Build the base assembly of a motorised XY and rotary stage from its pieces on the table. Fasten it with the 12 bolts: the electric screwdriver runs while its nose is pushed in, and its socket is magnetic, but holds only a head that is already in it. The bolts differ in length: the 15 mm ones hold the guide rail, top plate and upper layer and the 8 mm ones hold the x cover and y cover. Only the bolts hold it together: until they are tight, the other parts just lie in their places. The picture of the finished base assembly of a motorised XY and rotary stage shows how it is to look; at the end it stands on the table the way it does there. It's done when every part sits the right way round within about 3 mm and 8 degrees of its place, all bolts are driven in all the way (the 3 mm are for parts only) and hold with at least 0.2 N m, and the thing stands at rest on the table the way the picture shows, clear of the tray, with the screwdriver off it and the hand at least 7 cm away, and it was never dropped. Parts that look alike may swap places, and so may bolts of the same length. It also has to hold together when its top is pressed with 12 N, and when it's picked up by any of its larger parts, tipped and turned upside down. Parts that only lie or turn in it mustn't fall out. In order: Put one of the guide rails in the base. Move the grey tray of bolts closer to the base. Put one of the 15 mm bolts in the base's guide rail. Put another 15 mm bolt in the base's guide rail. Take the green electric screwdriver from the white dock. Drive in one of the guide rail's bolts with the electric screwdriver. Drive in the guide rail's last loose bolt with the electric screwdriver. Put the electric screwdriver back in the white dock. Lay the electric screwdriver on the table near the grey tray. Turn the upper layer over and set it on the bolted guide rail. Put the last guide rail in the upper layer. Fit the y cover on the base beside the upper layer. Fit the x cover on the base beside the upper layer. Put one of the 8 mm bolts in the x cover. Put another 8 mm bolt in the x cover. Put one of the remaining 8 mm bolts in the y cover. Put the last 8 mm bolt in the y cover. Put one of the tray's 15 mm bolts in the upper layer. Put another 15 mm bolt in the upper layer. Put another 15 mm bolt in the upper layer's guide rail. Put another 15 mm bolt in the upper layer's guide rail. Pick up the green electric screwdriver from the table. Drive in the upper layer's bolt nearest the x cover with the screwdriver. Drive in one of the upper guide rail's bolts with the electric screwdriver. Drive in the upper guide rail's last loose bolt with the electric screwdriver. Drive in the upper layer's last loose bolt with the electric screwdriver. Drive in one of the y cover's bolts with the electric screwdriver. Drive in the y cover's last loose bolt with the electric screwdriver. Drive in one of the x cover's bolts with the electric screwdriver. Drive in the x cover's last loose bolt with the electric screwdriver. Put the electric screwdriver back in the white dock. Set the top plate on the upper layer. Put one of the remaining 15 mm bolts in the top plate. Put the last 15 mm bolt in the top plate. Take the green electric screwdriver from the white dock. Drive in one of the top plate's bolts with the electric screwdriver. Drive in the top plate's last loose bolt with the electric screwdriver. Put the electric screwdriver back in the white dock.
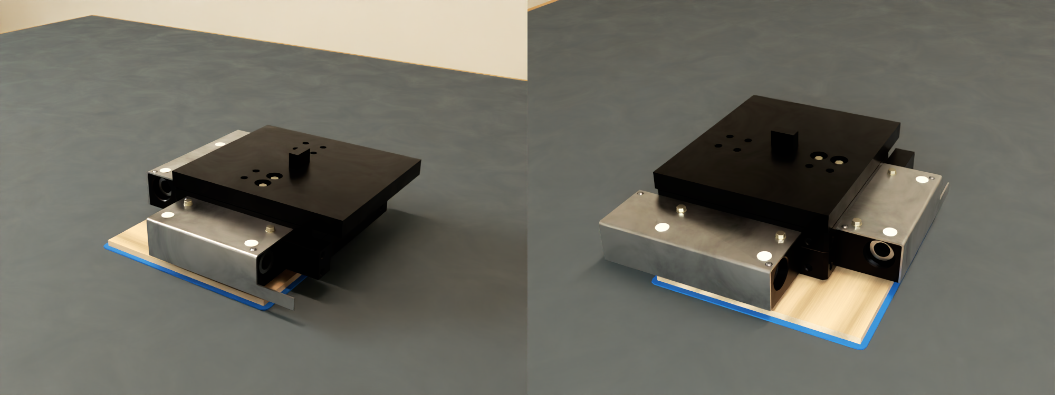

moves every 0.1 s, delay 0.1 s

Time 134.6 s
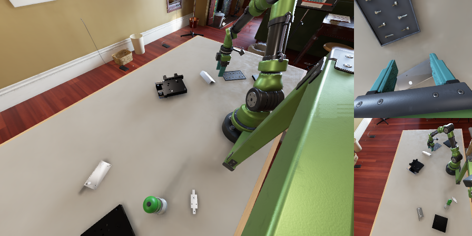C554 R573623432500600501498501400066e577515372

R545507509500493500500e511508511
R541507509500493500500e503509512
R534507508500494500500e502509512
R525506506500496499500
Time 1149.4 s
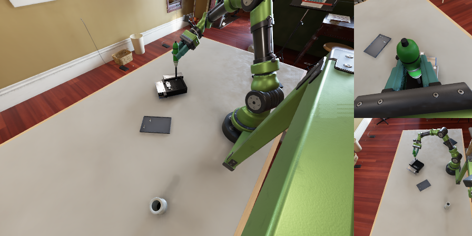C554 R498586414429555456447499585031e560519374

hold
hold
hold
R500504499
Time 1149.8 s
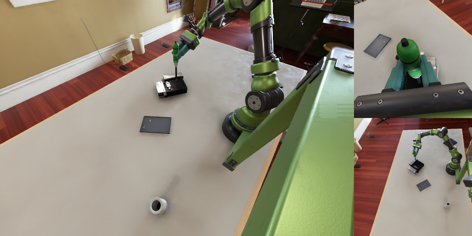C554 R498586414429555456447499585031e560519374

R500505499
hold
R500504500
hold
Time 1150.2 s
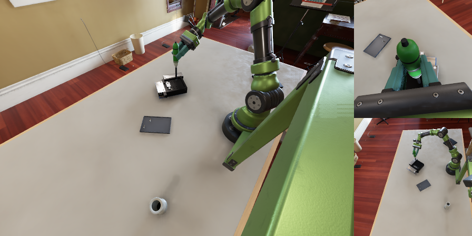C554 R498586414429556456447499585031e560519374

hold
hold
hold
hold
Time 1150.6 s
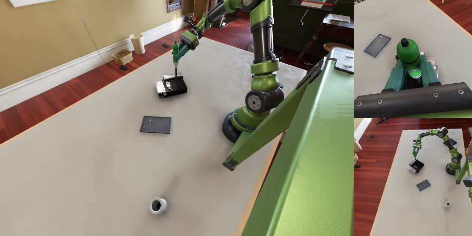C554 R498586414429556456447499585031e560519374

R500504500
hold
hold
R500504499
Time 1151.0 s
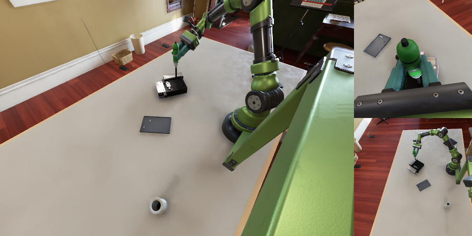C554 R498586414429556456447499585031e560519374

hold
hold
R500504500
hold
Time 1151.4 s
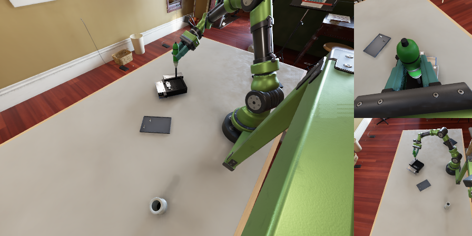C554 R498586414429556456447499585031e560519374

hold
R500504500
R500505500
hold
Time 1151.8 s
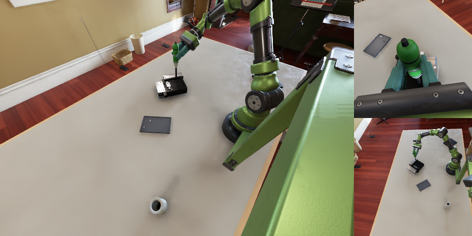C554 R498587414429556456447499585031e560519374

hold
R500504499
R500505499
hold
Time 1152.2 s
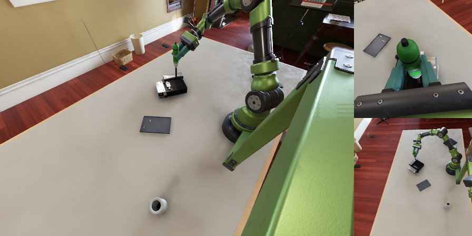C554 R498587414429556456447499585031e560519374

hold
hold
R500505500
hold
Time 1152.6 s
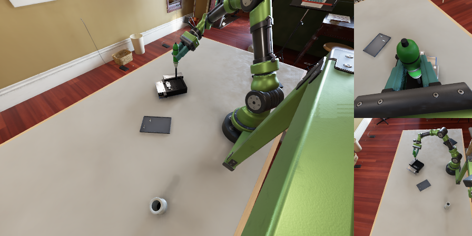C554 R498587414430556456446499584031e559519374

hold
hold
hold
hold
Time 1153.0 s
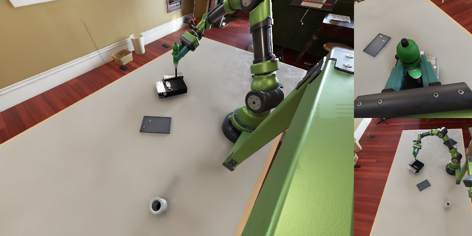C554 R498587414429555456447499585031e559519374

hold
hold
hold
hold
